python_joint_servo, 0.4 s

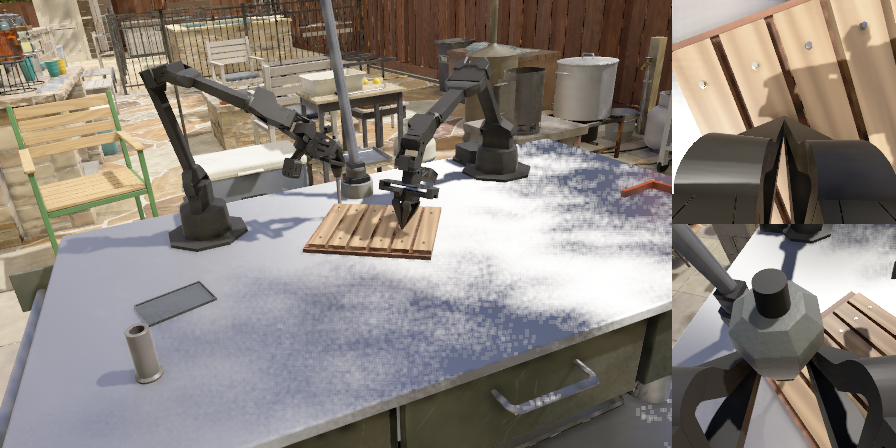R joints 62 -13 129 50 42 -79, 137 -106 157, -23 67 -71, 95 32 0, 31. L joints 60 38 70 0 57 1, 347 -20 37, 13 -22 -97, -86 -51 0, 0. Camera 1384 -551 574, -86 29 -41, 35 93 -8
right.servo_j([1.077, -0.230, 2.256, 0.879, 0.733, -1.380])
right.gripper.move(0.031)
left.servo_j([1.041, 0.661, 1.229, 0.002, 0.995, 0.009])
left.gripper.move(0.000)

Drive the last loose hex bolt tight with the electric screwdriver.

right.servo_j([1.077, -0.224, 2.274, 0.901, 0.719, -1.411])
right.gripper.move(0.026)
